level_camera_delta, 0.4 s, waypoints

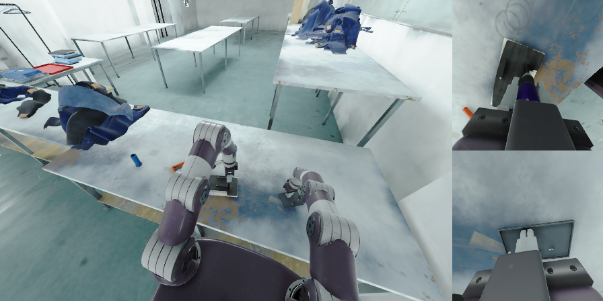R 392 875 468, 0 100 0, 97 0 24, 2. L 15 734 507, 1 100 0, 9 0 -100, 37. Base. Camera 890, 0 71 70, 100 0 0

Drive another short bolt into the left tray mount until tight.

R500500500500500500498 L506500498502500504463 B500500500
